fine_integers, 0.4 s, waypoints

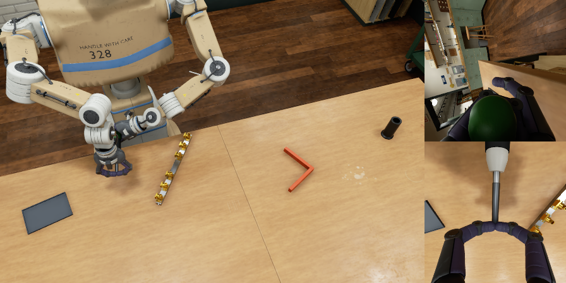R 469 -141 94, 0 0 -100, 26 97 0, 0, tips 0 -7 129, 0 6 130. L 288 -165 66, -21 -88 -43, 13 41 -90, 0, tips 0 2 139, 0 17 61. Base. Camera 1153 -101 1131, -54 24 -81, 39 92 1
46909,-14143,9422,-4070,-31107,-50,0,0,-683,12950,0,598,13002,28782,-16481,6614,-3457,-25419,16179,0,0,237,13942,0,1734,6148,0,0,0

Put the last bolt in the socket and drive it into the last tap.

46863,-14124,9425,-4048,-31094,-47,218,0,-1088,12951,0,1001,13005,28823,-16472,6664,-3542,-25447,16101,0,0,-313,13810,-400,-1157,2184,2,-7,2
